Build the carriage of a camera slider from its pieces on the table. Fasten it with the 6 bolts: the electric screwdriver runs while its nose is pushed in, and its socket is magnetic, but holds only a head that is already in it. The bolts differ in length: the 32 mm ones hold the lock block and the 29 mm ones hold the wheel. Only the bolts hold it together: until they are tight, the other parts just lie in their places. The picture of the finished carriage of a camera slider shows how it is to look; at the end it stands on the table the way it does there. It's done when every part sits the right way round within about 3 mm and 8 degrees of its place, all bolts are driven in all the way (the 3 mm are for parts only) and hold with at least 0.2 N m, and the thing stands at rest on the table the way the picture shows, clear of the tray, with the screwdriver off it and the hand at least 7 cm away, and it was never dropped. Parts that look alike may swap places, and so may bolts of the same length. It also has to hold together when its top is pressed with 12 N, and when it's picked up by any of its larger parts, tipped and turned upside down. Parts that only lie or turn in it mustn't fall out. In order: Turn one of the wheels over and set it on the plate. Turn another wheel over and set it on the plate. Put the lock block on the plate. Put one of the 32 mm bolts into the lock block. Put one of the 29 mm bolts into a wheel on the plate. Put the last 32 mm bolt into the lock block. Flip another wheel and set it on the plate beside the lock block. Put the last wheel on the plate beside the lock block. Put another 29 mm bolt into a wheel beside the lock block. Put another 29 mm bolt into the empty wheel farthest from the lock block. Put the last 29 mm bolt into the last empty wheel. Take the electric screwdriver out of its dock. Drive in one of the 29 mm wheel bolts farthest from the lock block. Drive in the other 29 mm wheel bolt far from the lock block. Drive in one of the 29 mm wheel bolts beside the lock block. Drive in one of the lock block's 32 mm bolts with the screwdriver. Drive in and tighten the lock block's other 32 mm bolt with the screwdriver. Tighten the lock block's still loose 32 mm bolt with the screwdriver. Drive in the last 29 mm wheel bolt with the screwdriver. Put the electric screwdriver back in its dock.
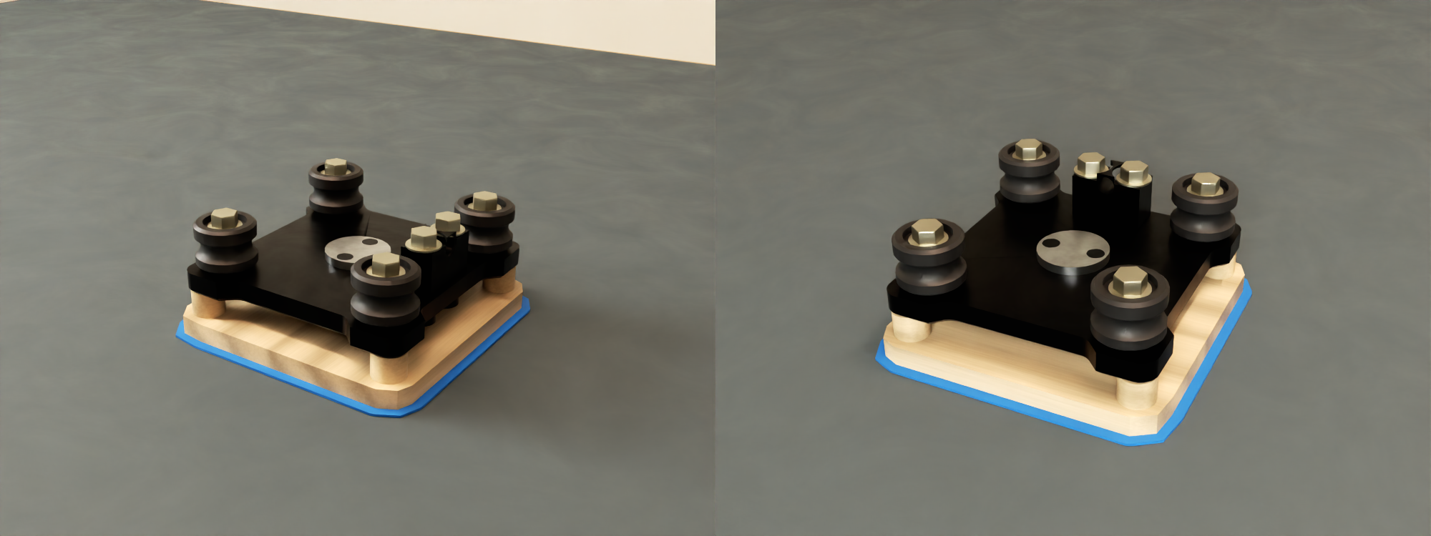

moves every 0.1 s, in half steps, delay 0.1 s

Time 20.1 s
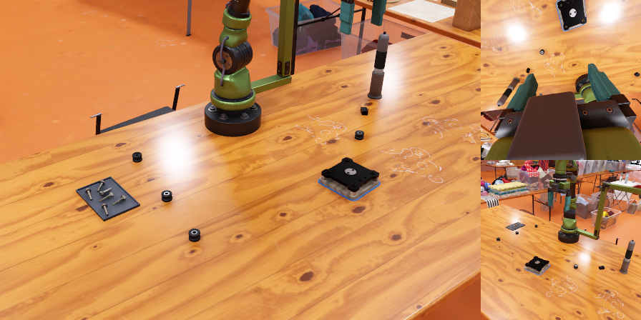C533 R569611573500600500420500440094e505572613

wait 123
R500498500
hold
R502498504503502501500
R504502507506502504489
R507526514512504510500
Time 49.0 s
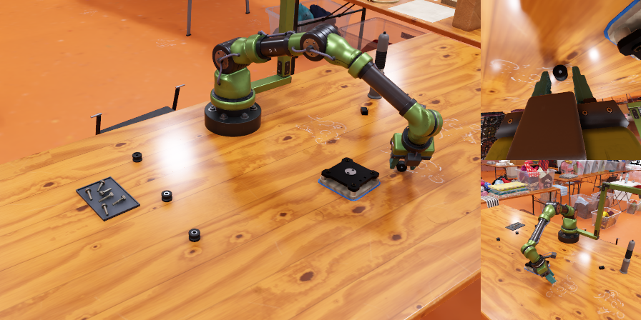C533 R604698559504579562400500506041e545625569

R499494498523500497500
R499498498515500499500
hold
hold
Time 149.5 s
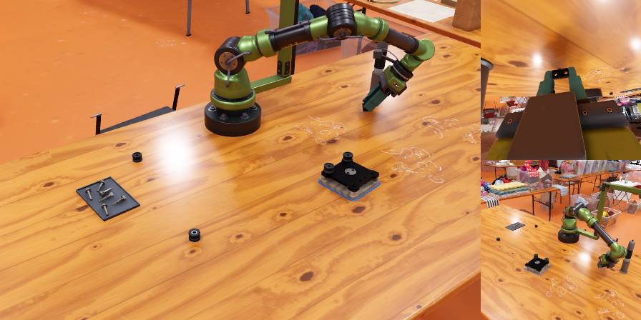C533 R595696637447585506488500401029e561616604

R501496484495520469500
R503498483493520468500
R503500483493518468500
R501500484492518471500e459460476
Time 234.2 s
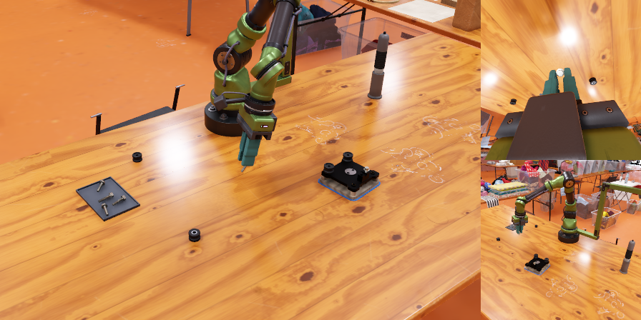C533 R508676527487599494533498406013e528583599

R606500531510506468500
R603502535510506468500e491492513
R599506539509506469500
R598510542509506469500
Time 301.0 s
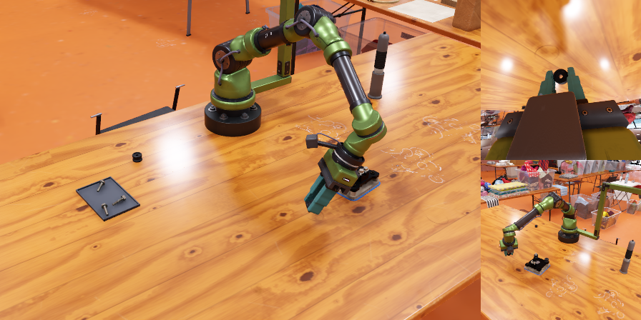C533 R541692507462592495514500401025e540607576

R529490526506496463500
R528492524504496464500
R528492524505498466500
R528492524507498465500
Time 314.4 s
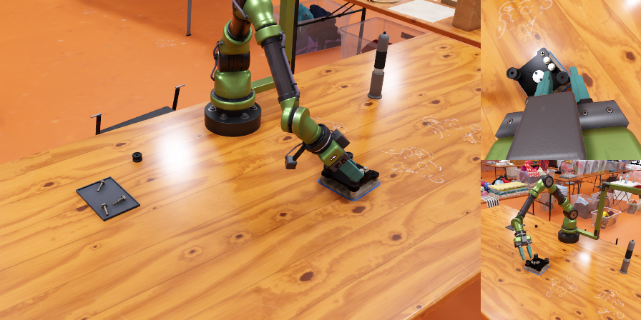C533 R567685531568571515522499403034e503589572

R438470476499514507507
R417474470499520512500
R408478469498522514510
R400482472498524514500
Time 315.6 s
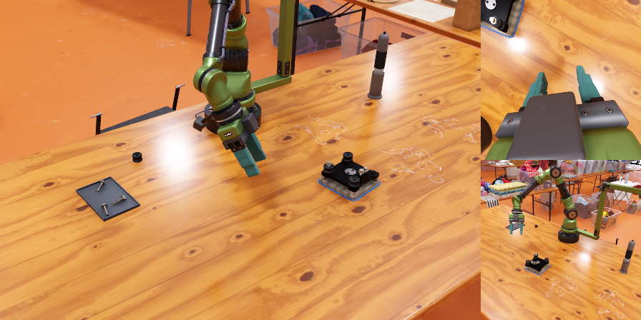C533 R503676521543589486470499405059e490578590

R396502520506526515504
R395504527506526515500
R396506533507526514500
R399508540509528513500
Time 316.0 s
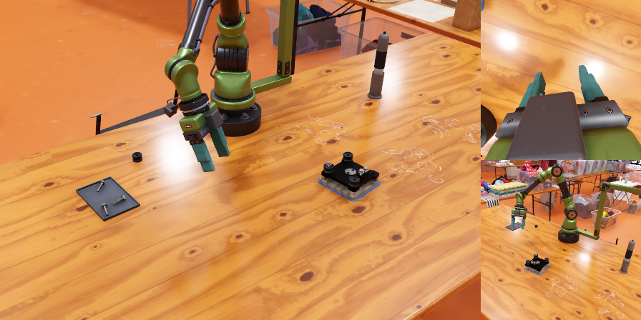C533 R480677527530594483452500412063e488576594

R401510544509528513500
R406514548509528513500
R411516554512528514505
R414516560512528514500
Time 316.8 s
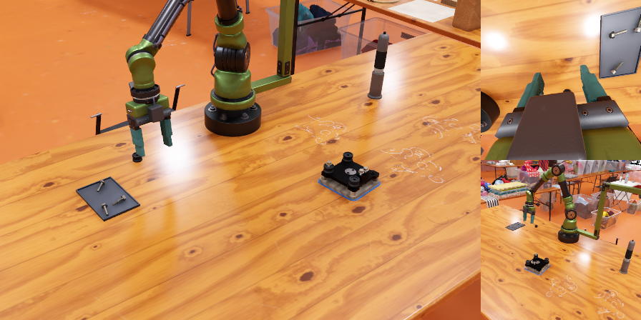C533 R441684553506599491419500441068e482576596

R439536574513528509500
R452534560513522507500
R468532543509516504500
R483522524505508504500
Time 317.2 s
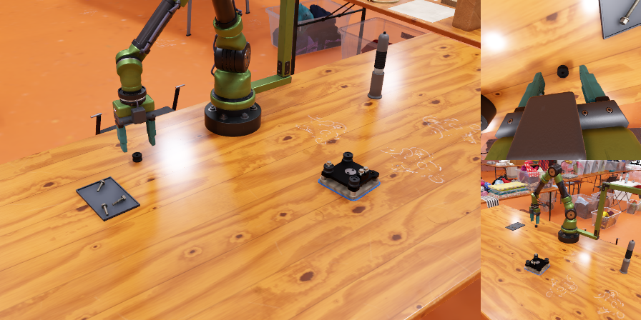C533 R430692566500600499410500456065e479579591

R494512510
R498504501500502500500
hold
R499500498500500500500
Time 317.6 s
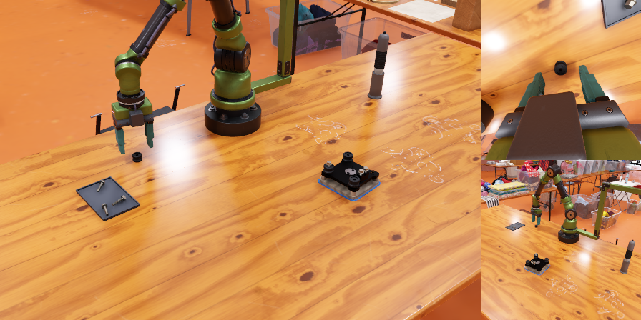C533 R429694568500600500410500457065e478579590

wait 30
R500500500500500500497
R501502502500498500500
R501506502500496500482
R500516500500492500500
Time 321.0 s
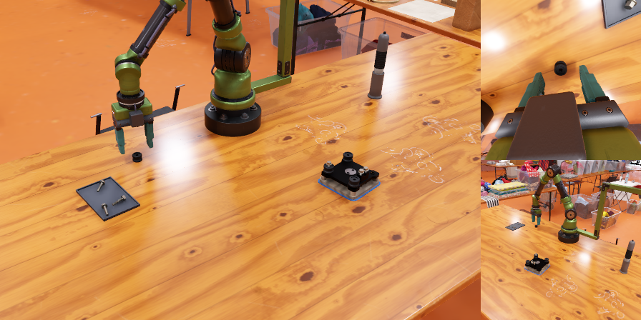C533 R429694568500600500410500456065e478579589

R502524499500488500475
R501528502500490500500
R501526502500494500500
R501522502
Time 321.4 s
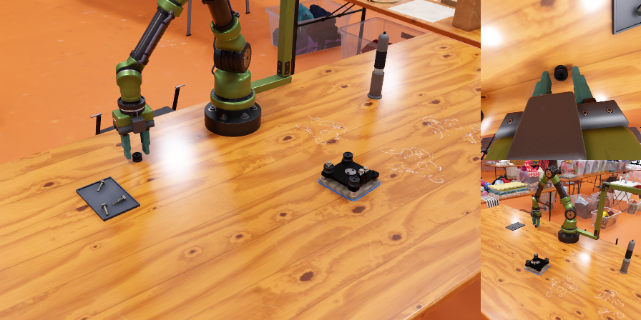C533 R430700568500600500413500450040e475582586

R500518500
R500512500
R500504500500500500460
hold
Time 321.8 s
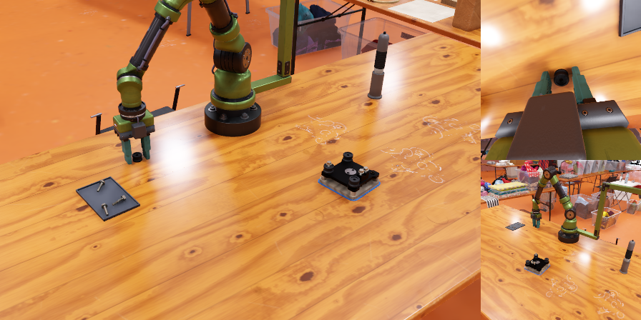C533 R430702568500600500414500450040e474583585

hold
hold
hold
hold
hold
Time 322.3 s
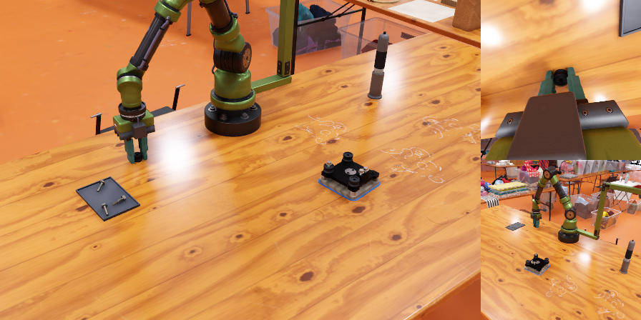C533 R430702568500600500414500450025e474583585

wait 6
Re484496517
hold
hold
hold
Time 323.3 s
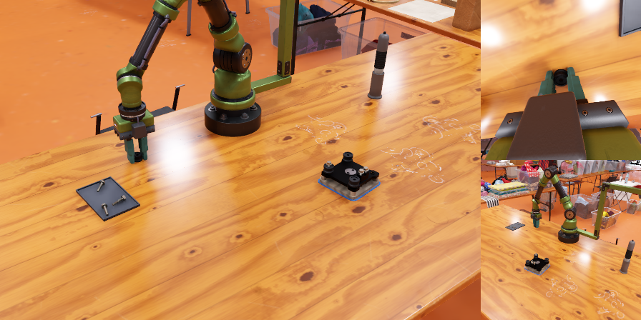C533 R430702568500600500414500450025e472582587

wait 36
R500498500
R500494500e507500496
R500484500
R502472499e527490504
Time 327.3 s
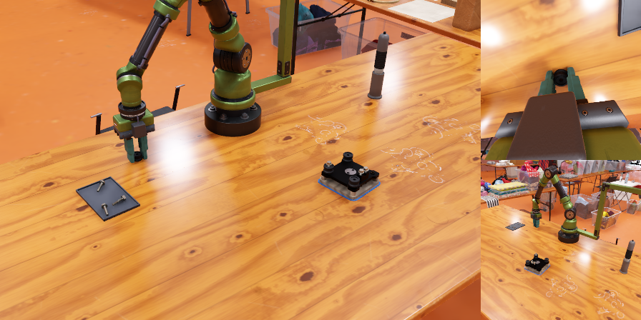C533 R430701568500600500414500450025e473581587

R508458489500502500500
R518450477499506498500
R530448462500512500500
R543448444500514500500
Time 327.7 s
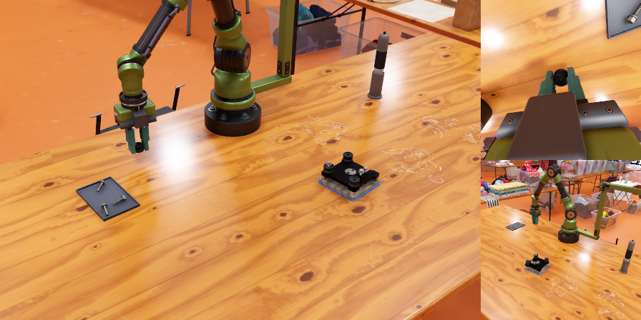C533 R435689561500600500411500455025e481578592

R555450436502516499500
R561456435502520499500
R567462434500520500500
R573466436499520498500
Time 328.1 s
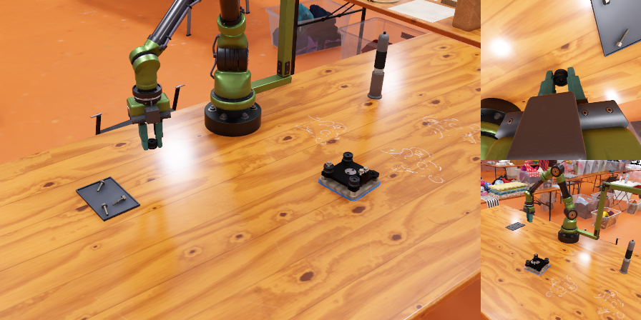C533 R447680549500600501406500466025e489576594

R577470440499520498500
R581474443500520500500
R585478447500518500500
R590482452499518498500
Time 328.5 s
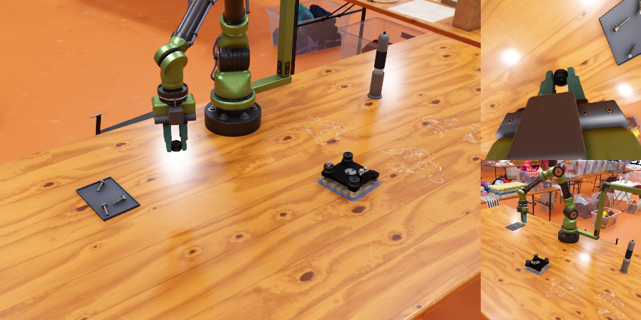C533 R465674536500600500402500481025e495576595

R593484457499520498500
R593484462500520500500
R597488466500518500500
R603492472500518500500
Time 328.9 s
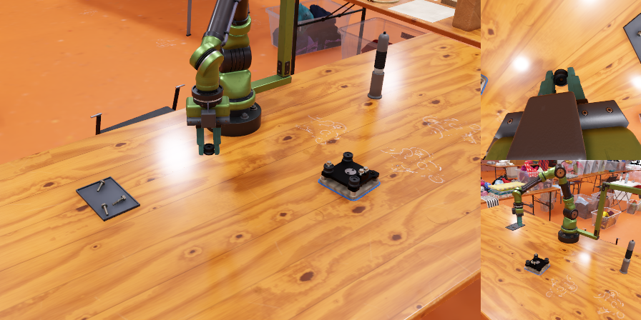C533 R486671527500600500400500495025e501576594

R602494479500518500500
R600496485499518498500
R600498489499518498500
R601500495500518500500
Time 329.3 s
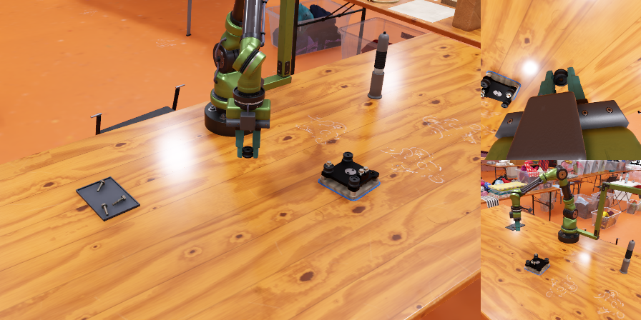C533 R508670524500600500400500509025e508578593

R603502499500518500500e542510499
R603504504499518498500
R601506509499518498500
R599508514500516500500
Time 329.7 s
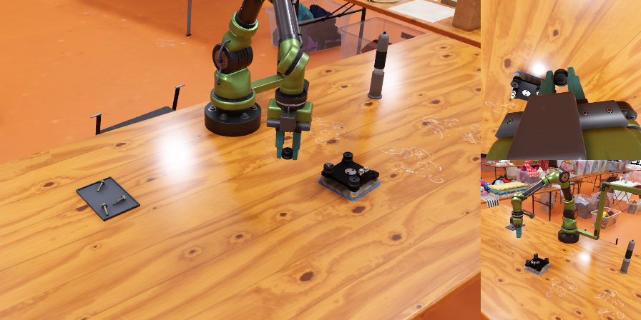C533 R531671525501600500403501523025e516580593

R598512520502516499500
R598514524501516497500
R599516530499516498500
R596520534500518500500
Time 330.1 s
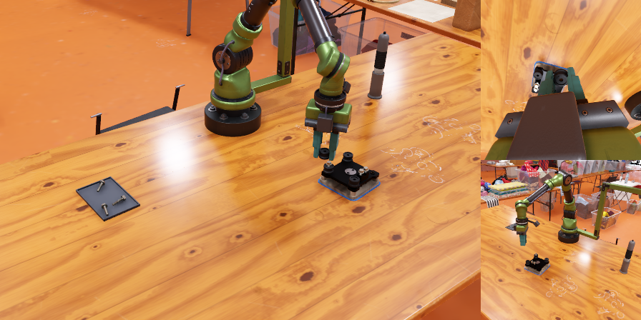C533 R553674530501600501406501535025e525583595

R592524539500518500500
R589528542500516500500
R584530545499514498500
R577532546499514498500
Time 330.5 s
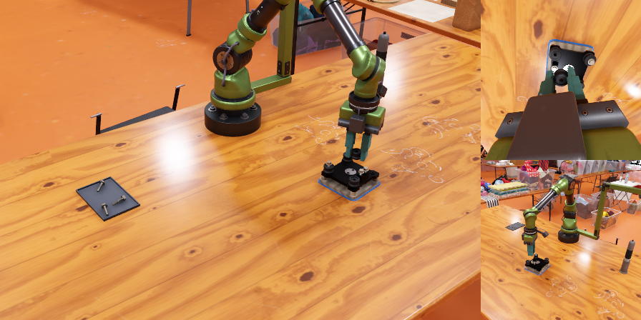C533 R573680539501600501411501546025e534588598

R558538535500510500500
R540542525500508500500
R522540511
R509534504e518516500
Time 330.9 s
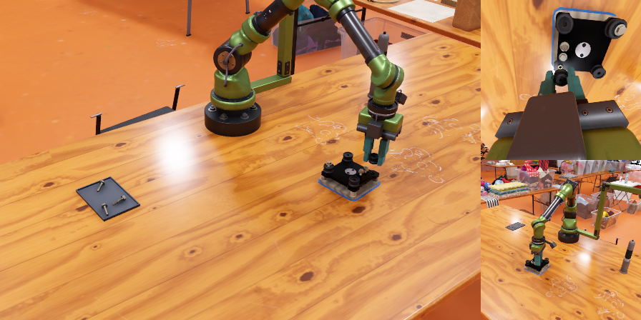C533 R582689545501600500415501552025e541592599

R501522502
R500510500
hold
hold
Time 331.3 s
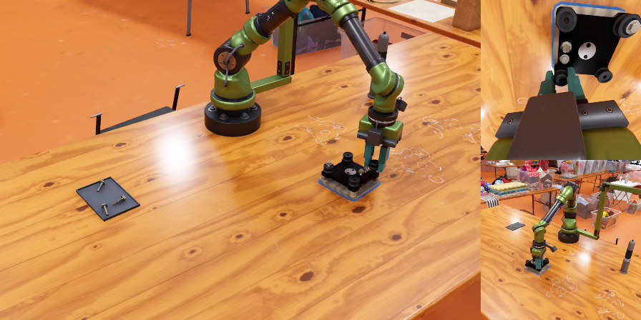C533 R583692545501600500414501552025e543594599

R500500500
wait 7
R499502498
R498504496
R498506496
R498506496
R499506498
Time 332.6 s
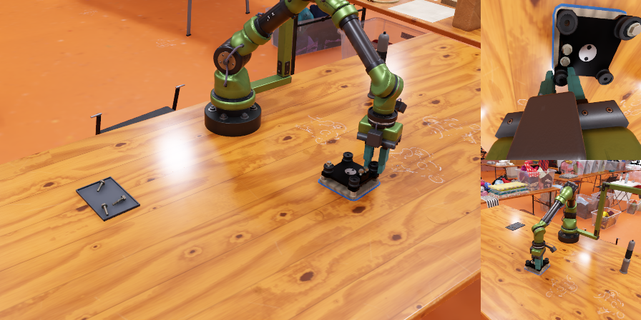C533 R582693545501600501414501552025e543594598

R500508500
R500508500
R500508500
R500508500
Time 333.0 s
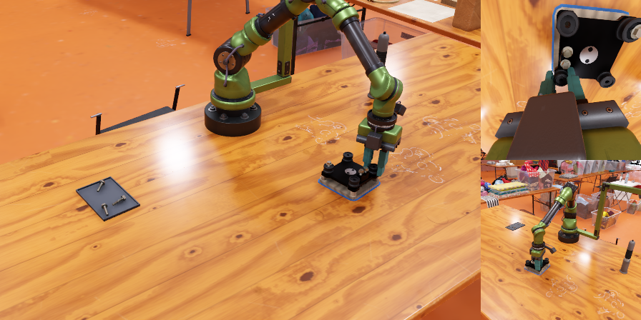C533 R582694545501600501414501552025e544595598

R500500500
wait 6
R498502501
R496504502
hold
R496504502
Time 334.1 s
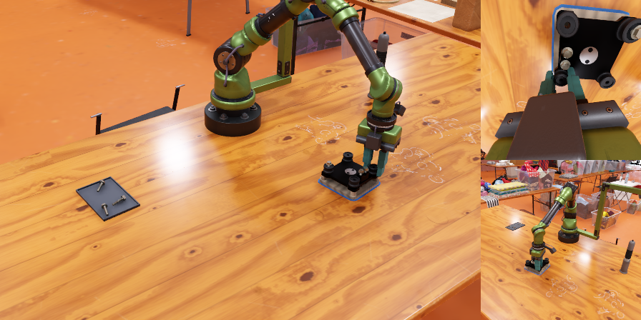C533 R582694545502600500414501552025e543595598

hold
R499502498
hold
R501502497
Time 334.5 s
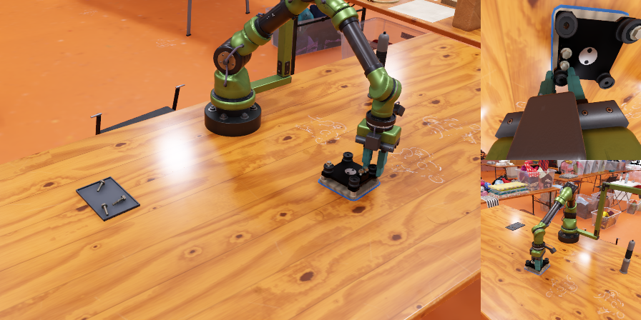C533 R582695545501600501414501552025e543595598

R502502499
hold
R503502501
hold
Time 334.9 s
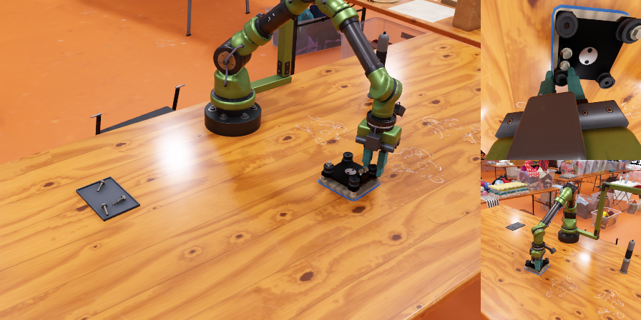C533 R582695545501600501414501552025e544595598

R501502502
R499502503
hold
R498502501
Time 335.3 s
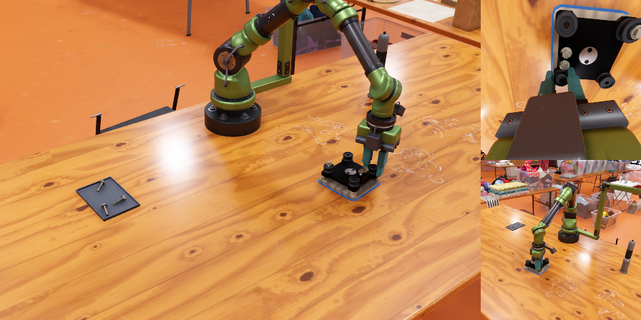C533 R582695545501600500414501552025e543595598

hold
R500502500
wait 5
R500502500500500500514
R500502500500500500509
hold
hold
hold
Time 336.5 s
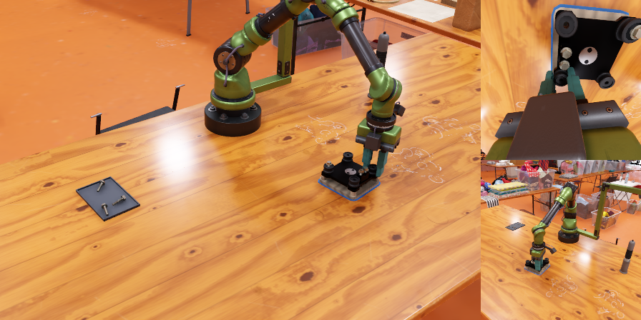C533 R582695545501600501414501552034e544595598

hold
R502496499
R500494500
R500486500
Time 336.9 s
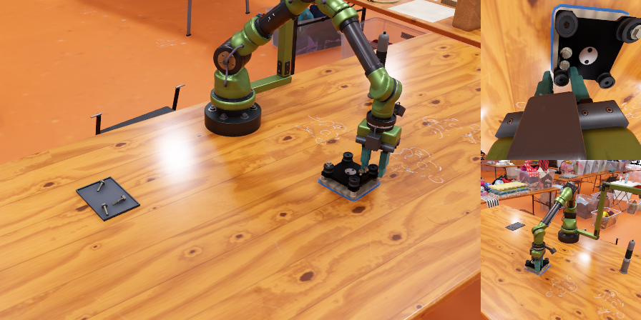C533 R582694545501600501414501552034e543595598

R500476500
R500474500
R500482500
hold
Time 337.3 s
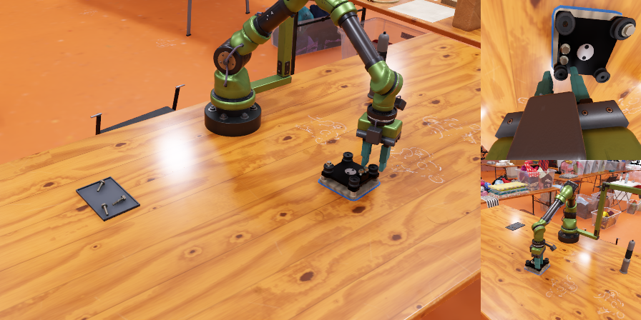C533 R582690545501600500414501552034e542593599

R500498500
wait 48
R500498500
R499496498
R498488496500502500500
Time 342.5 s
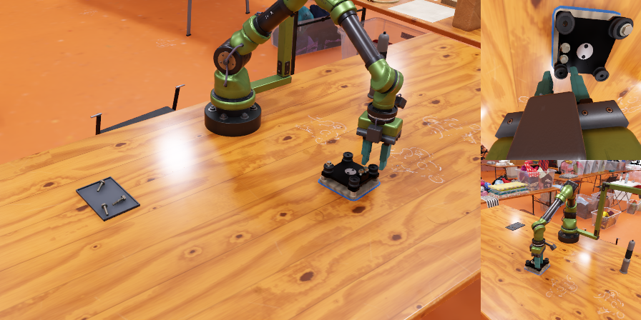C533 R582689545501600501414501552034e542593599

R492480493502504499500
R481474485504512498500
R466474473506520495503
R453476461508526494500
